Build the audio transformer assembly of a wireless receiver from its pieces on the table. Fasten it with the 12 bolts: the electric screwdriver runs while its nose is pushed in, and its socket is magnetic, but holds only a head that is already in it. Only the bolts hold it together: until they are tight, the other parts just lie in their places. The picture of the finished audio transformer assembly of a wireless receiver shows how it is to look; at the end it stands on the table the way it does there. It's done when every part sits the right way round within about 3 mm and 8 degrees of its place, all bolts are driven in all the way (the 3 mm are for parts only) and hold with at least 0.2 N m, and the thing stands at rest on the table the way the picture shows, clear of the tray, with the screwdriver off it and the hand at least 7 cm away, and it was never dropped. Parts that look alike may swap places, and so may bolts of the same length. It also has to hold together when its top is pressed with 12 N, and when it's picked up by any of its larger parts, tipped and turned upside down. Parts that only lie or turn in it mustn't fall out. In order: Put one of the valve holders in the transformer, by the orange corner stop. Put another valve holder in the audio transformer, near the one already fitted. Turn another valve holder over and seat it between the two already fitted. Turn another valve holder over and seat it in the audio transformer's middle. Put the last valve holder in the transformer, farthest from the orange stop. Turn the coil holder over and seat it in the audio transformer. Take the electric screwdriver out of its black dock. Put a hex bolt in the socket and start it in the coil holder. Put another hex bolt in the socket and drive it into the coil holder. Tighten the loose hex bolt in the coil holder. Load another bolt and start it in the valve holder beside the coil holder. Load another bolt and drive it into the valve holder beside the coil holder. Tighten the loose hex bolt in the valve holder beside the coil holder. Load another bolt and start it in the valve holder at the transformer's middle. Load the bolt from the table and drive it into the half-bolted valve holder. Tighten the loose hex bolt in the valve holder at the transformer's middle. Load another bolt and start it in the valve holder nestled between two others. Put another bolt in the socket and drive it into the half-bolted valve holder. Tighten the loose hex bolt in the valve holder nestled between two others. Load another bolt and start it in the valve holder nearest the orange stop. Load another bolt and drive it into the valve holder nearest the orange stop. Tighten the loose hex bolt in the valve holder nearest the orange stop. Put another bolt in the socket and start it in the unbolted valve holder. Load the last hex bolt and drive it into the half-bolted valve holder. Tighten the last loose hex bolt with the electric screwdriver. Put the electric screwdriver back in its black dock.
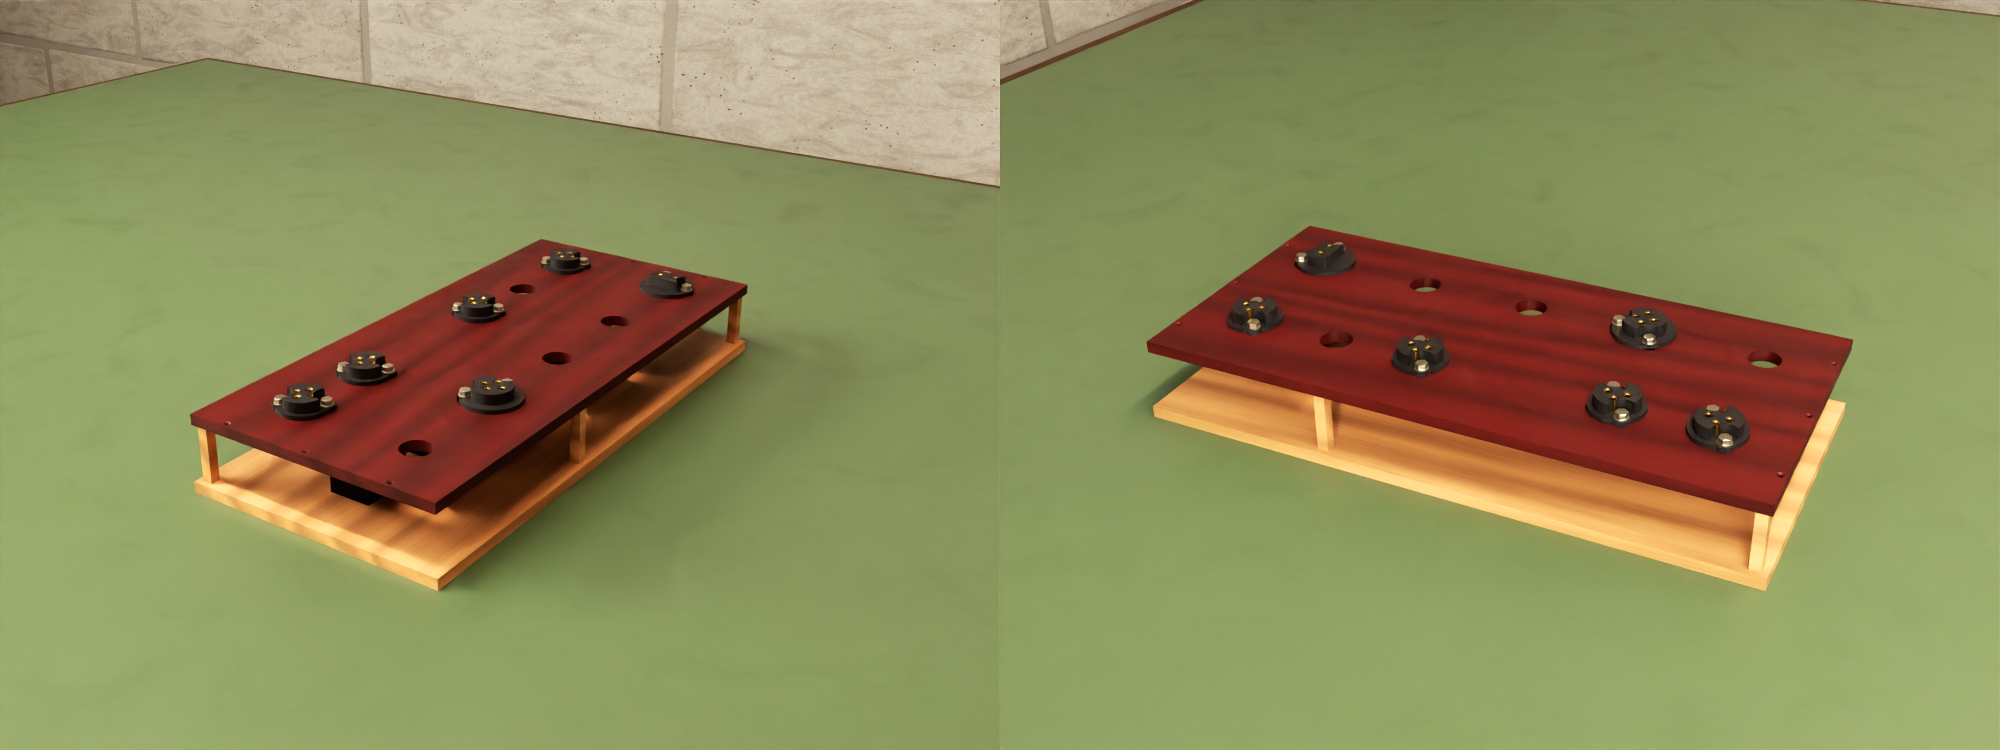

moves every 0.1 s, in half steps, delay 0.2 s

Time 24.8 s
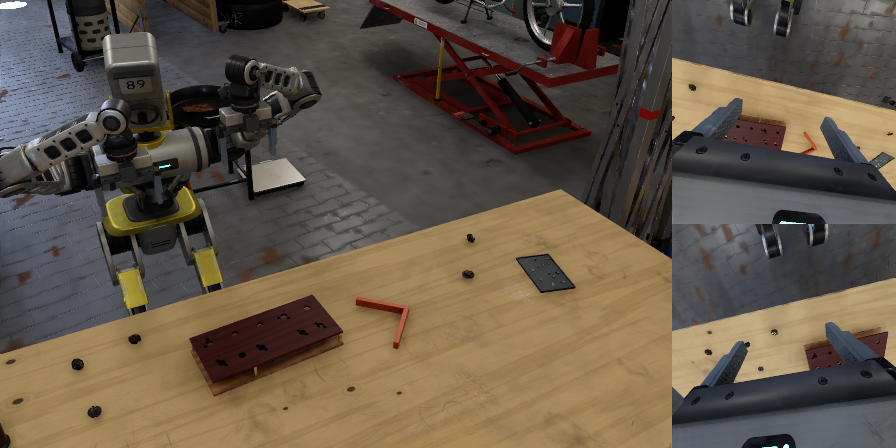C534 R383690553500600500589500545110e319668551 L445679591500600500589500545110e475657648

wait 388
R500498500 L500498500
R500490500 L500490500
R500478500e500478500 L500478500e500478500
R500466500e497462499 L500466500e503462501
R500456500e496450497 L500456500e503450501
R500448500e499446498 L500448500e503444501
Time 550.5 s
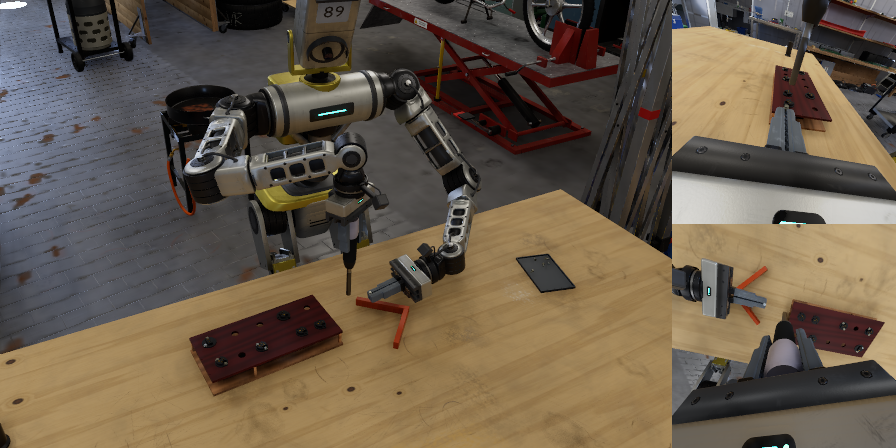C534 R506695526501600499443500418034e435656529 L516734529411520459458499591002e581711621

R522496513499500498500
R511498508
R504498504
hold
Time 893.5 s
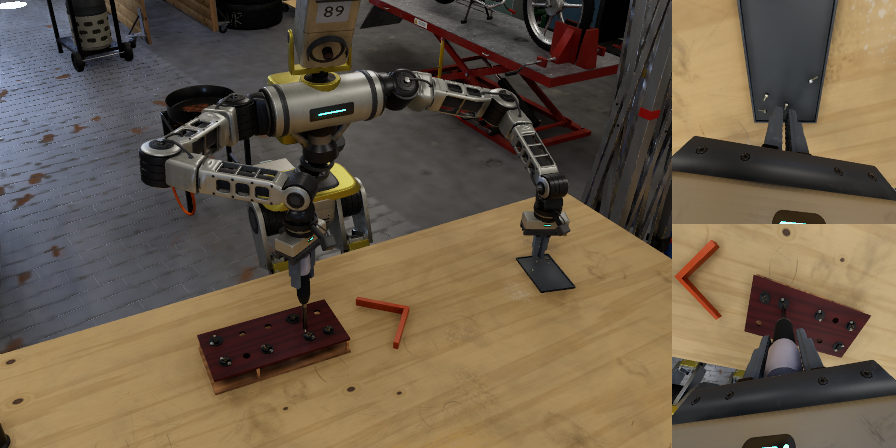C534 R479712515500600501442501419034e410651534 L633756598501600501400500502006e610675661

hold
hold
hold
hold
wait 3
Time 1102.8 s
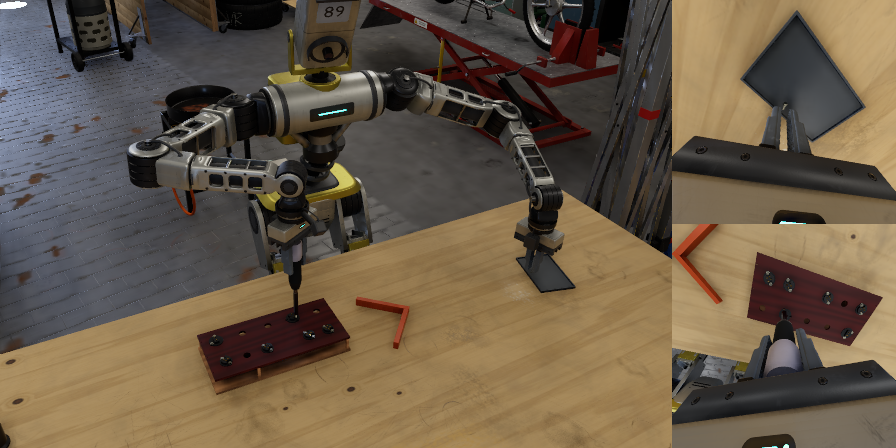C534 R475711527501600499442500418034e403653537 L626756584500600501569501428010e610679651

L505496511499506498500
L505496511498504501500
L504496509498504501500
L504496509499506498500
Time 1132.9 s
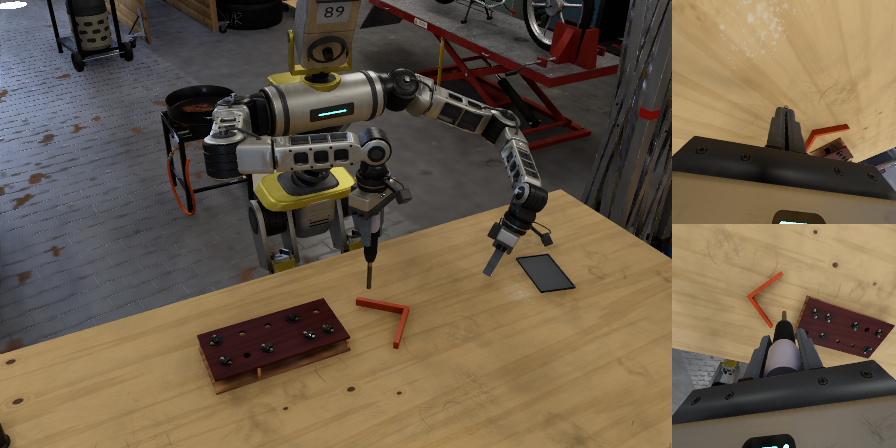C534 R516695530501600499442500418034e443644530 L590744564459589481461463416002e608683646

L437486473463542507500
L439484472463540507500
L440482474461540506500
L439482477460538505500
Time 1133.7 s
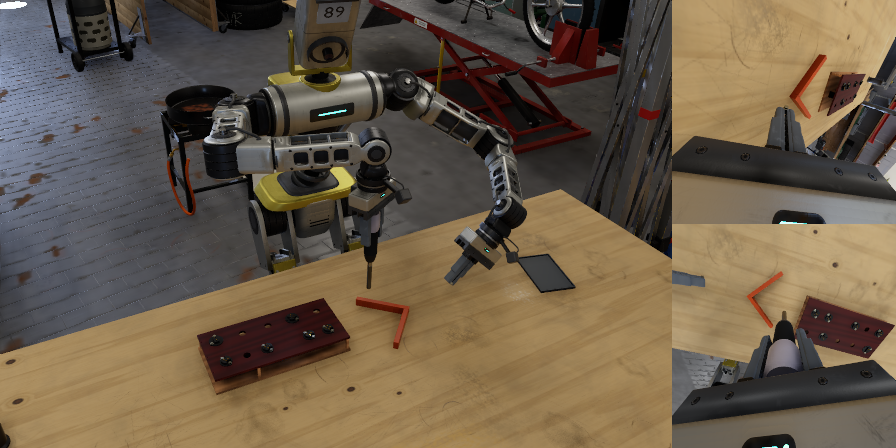C534 R516695530501600499442500418034e443644530 L563741551435570470432429483002e603693640

L439486477453530501500
L438486475452530502500
L438484475449528501500
L438486475451524500500
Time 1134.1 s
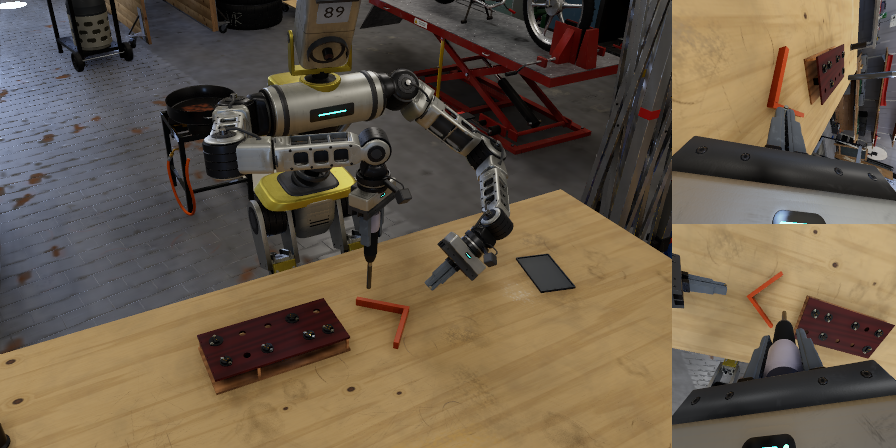C534 R516695530501600499442500418034e443644530 L550740545426558466434429525002e598700636

L440484474448522499500
L438484475448522499500
L438486475447520497500
L440486474447518497500
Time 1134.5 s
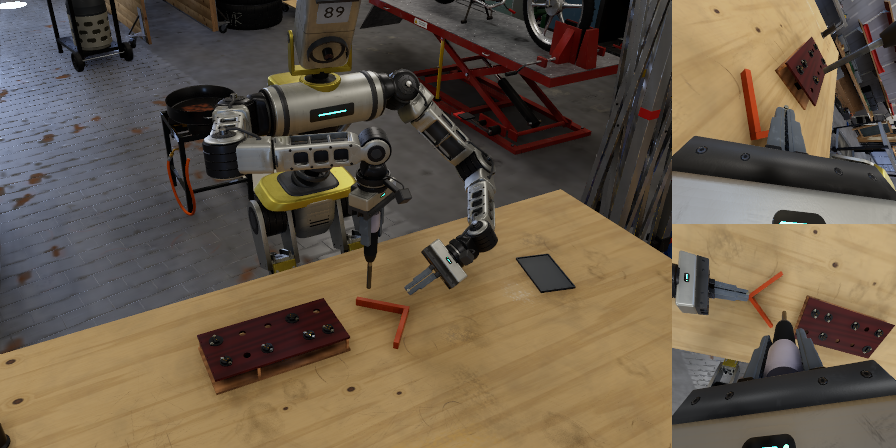C534 R516695530501600499442500418034e443644530 L537738539418543462442445561002e591707632

L441486476447516497500
L445486480450514498500
L454484485457510499500
L466486490468506498500
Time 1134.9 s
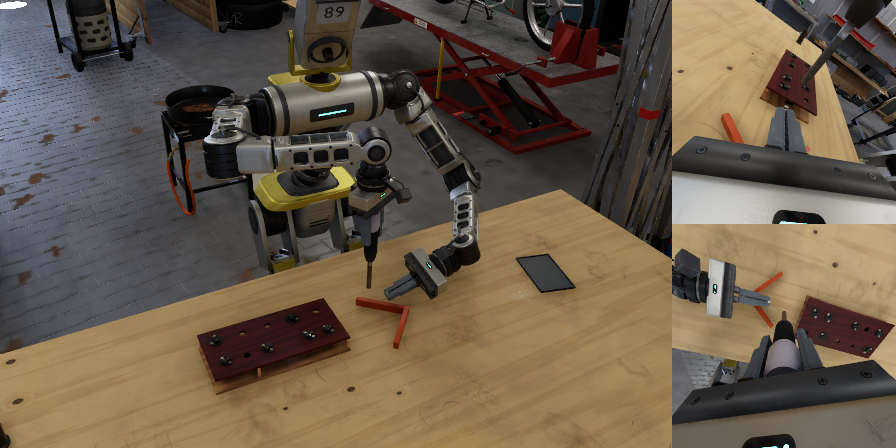C534 R516695530501600499442500418034e443644530 L524736533413529460452475584002e581714627

L477490494479504499500
L487492497488502499500
hold
L497494504497500499500
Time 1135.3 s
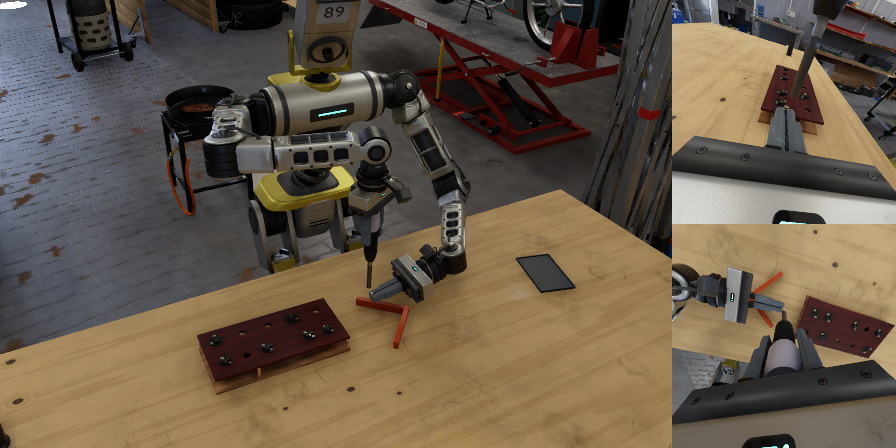C534 R516695530501600499442500418034e443644530 L517735529411519459457497590002e575717624

hold
hold
L499496503
hold
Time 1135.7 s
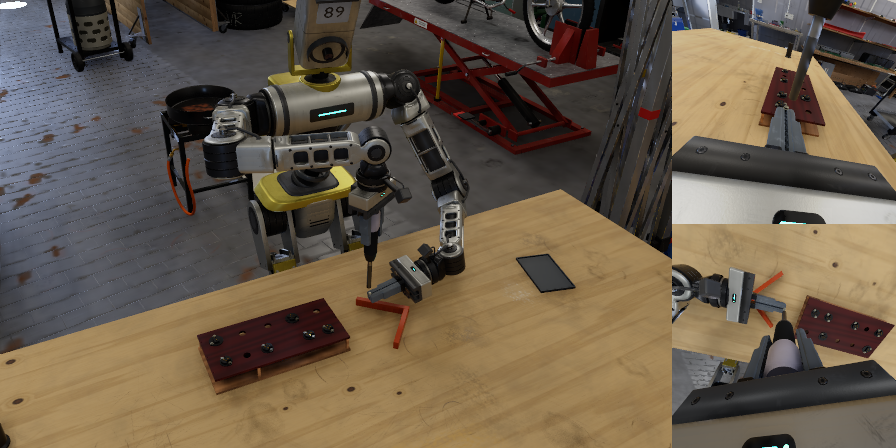C534 R516695530501600499442500418034e443644530 L516734529411519459458499591002e574717624

hold
hold
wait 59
L496494502
L496490504
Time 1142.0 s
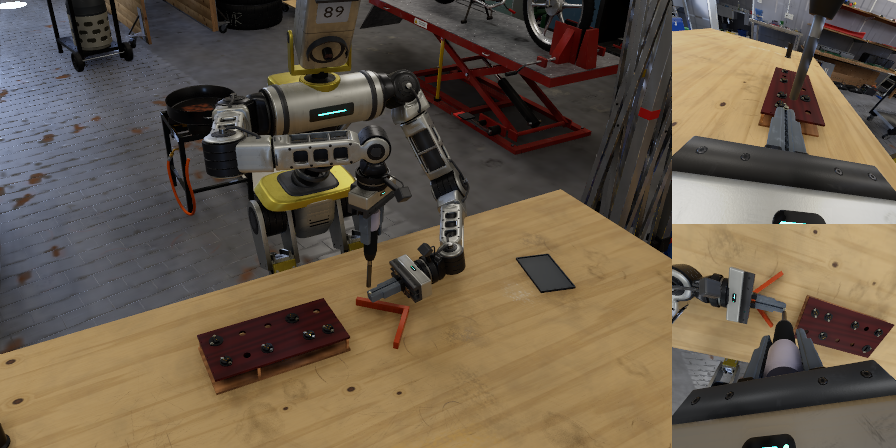C534 R516694530501600499442500418034e443644530 L516734529411519459458499591002e574717624

L495486507
L495484507
L496484504
L497484504
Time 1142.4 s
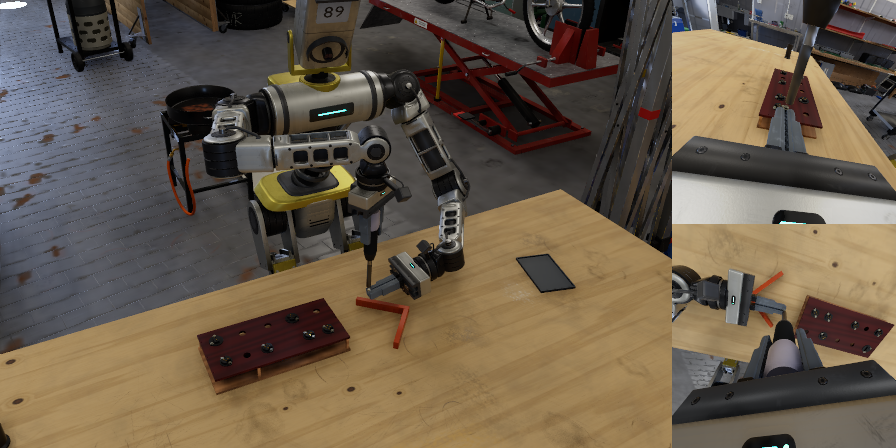C534 R516694530501600499442500418034e443644530 L515732530411519459458499591002e575717624

L499484503
L499480503
L499482503
L499486503
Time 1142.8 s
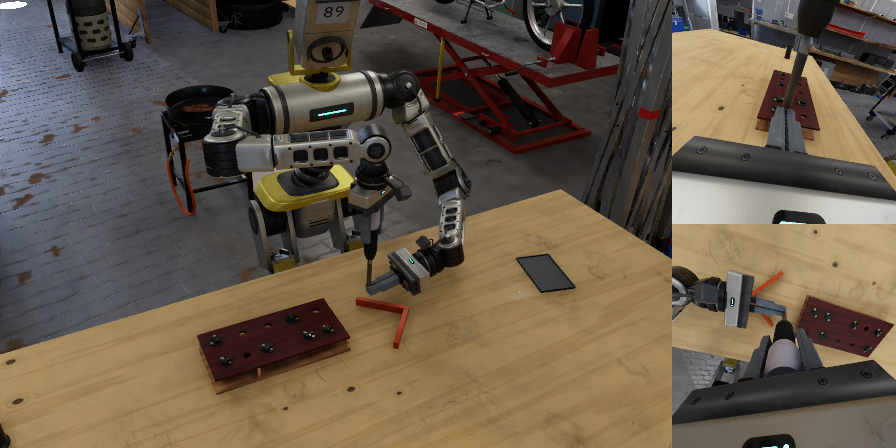C534 R516694530501600499442500418034e443644530 L515730530411520458458499591002e576717625

hold
L498492501
L498498501
L498504501
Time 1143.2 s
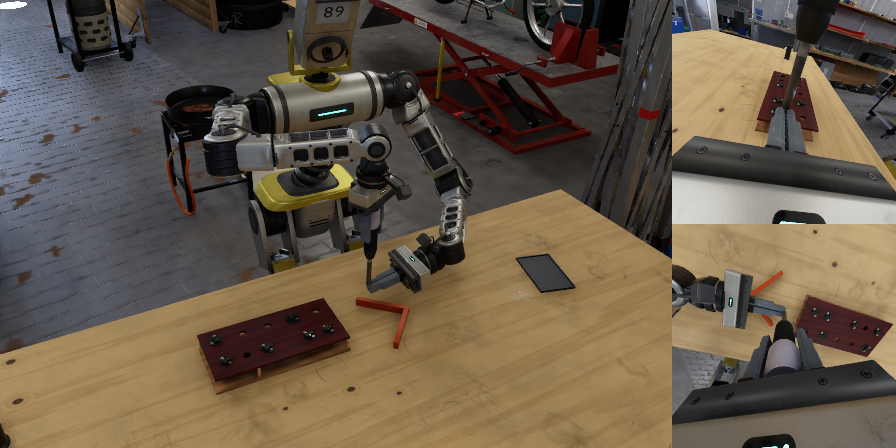C534 R516693530501600499442500418034e443643530 L515728531411520459458499591002e577716625

hold
hold
hold
hold
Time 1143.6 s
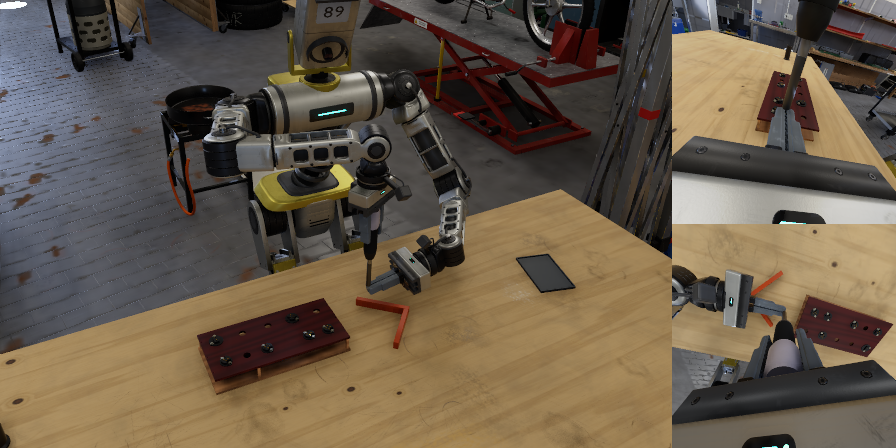C534 R516694530501600499442500418034e443644530 L515729530411519459458499591001e576717625

hold
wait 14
L499498503500500500516
hold
hold
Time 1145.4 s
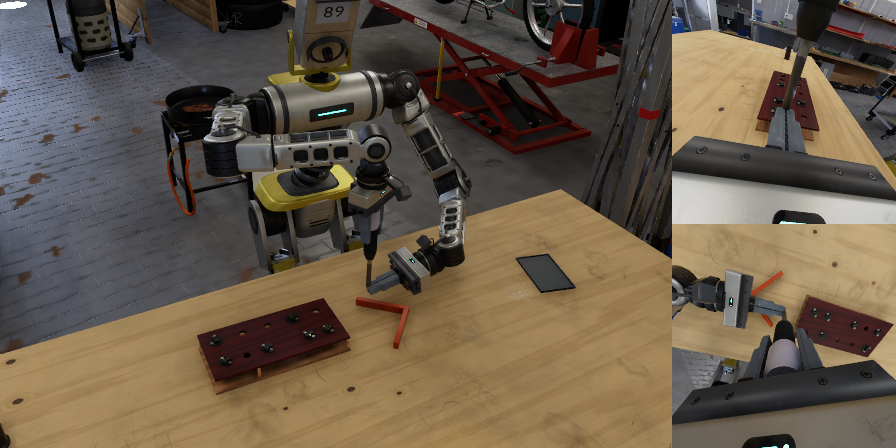C534 R516694530501600499442500418034e443644530 L515730530411519459458499591001e576717625

hold
hold
L502500504
L508500507
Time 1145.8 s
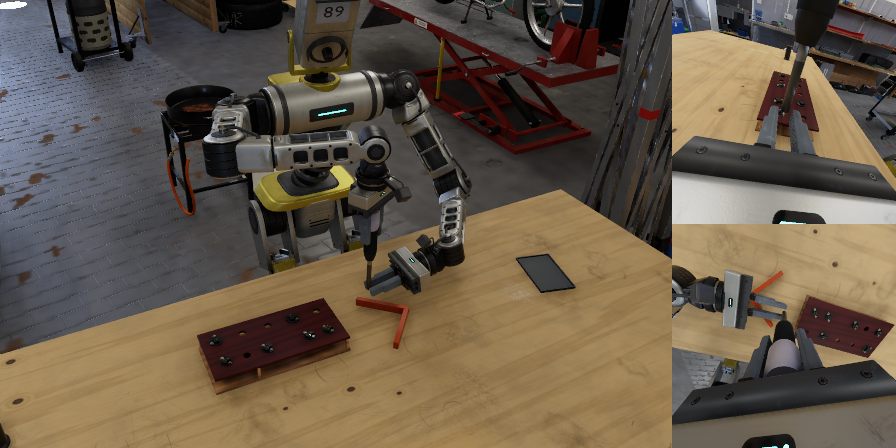C534 R516694530501600499442500418034e443644530 L515729531411519459458499591017e576717625

L520498512
R495498503 L528496515
R483500502 L533496517
R466504499 L530496516
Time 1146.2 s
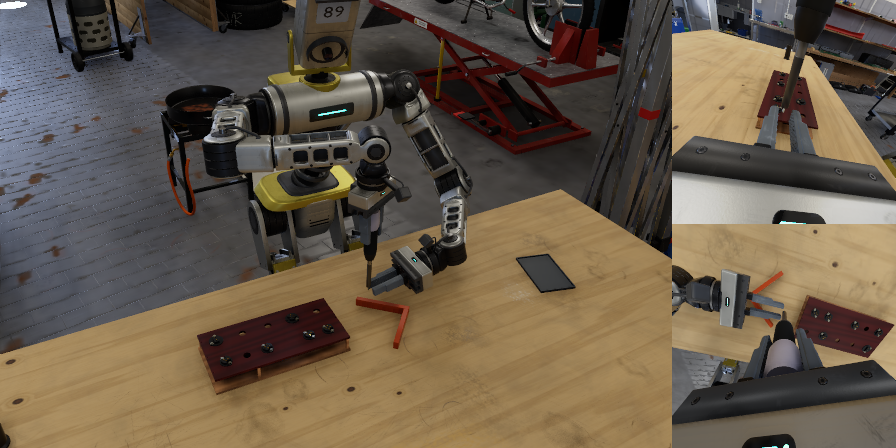C534 R516694530501600499442500418034e443644530 L517729532411519459458499591017e577716626

R447508497 L525496514
R430512495 L519496511
R412514495
R400516497
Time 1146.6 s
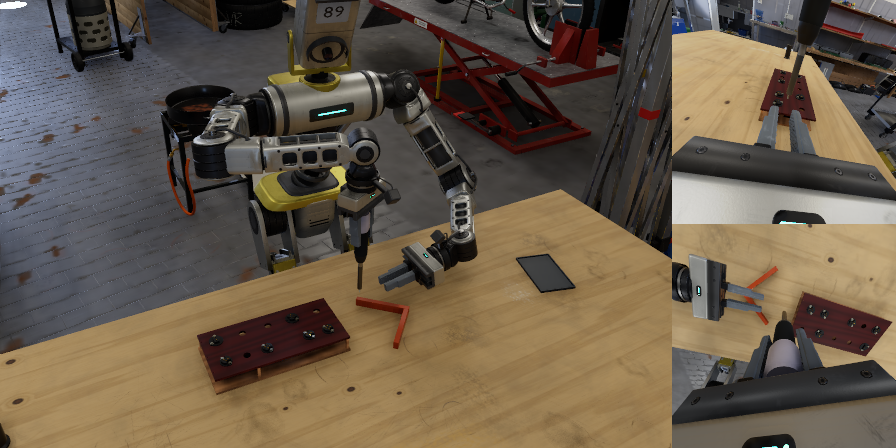C534 R511695530501600499442500418034e436645530 L523729534411519458458499591017e581715630

R395516497
R402516496
R412518495e418508532
R426520495
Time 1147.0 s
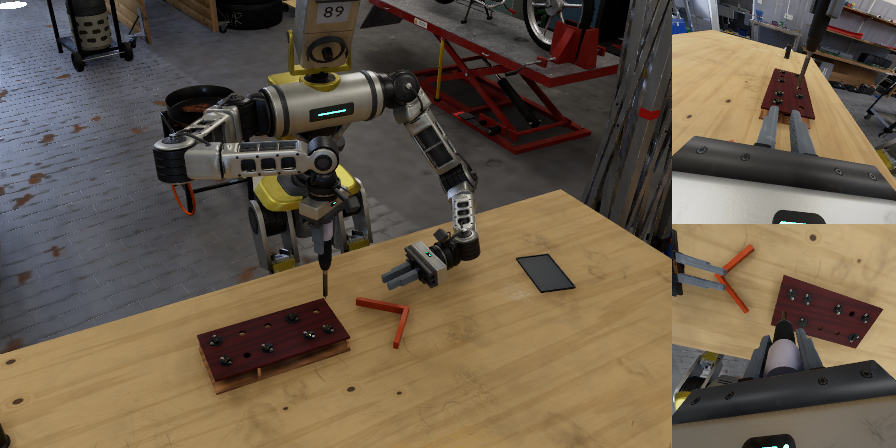C534 R488700528502600499442500418034e415649533 L525729535411519459458499591017e581715630

R444524495
R462530495
R480528496
R494522496
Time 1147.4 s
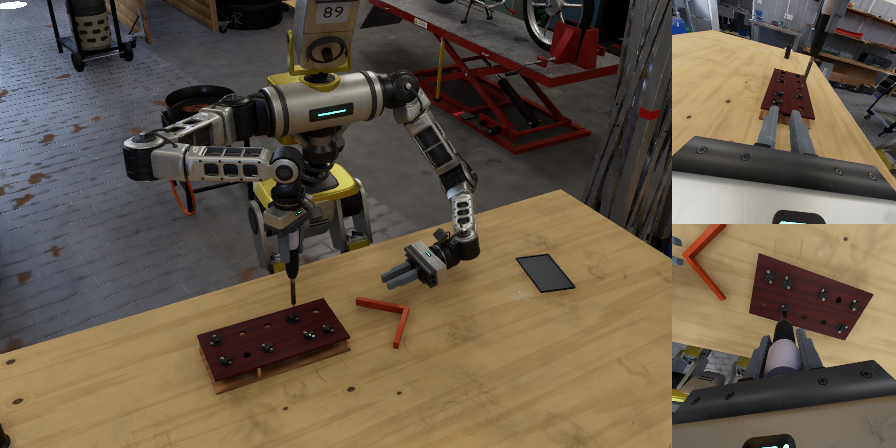C534 R472705527501600499442500418034e400651539 L525728535411519459458499591017e581716630

R500514500
R500506500
R500500500
R500498500
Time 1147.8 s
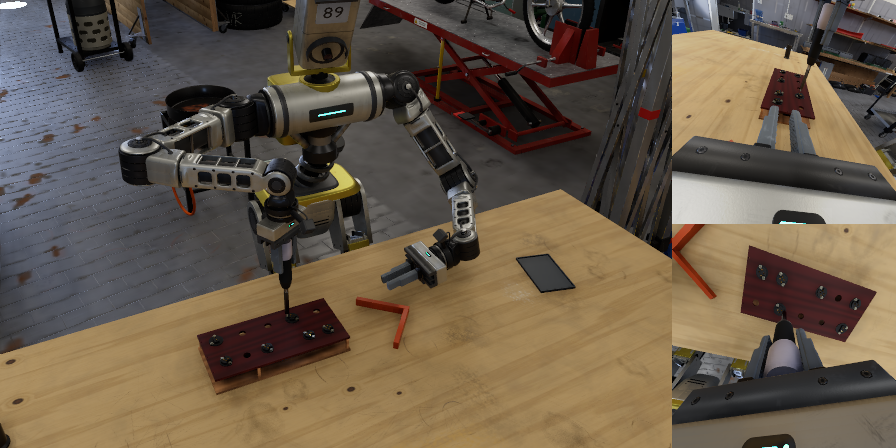C534 R470711526501600499442500418034e398654540 L525729535411519459458499591017e581716630

hold
hold
hold
hold
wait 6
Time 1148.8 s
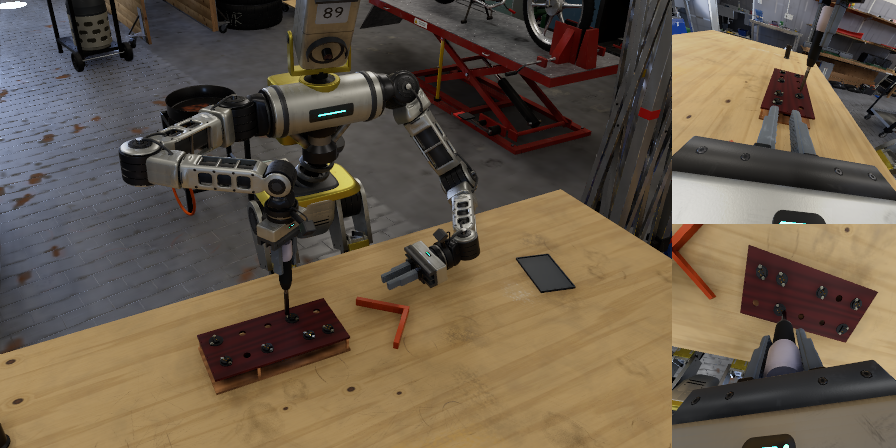C534 R470711526501600499442500418034e398654540 L525728535411519459458499591017e581716630

hold
hold
hold
hold
R500498500
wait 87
R500500500
R500504500
R498506501
R498506501
R498506501
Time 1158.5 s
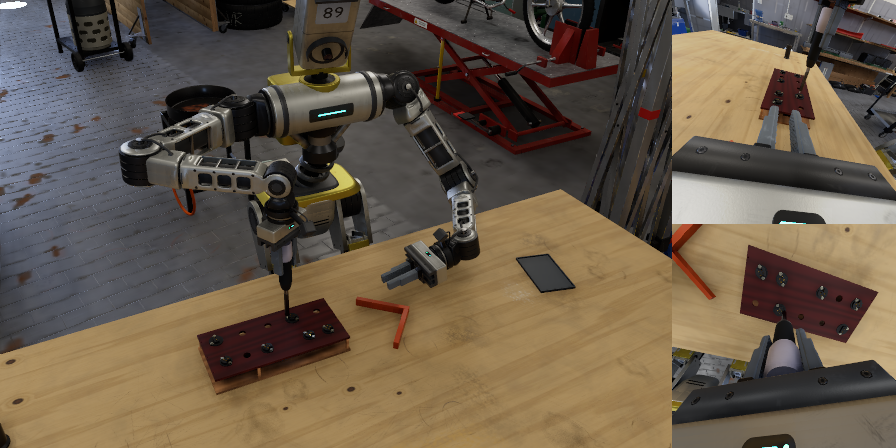C534 R470712526501600499442500418034e398654540 L525728535411519459458499591017e581716630

R500506500
R499508498
R499510498
R499512498
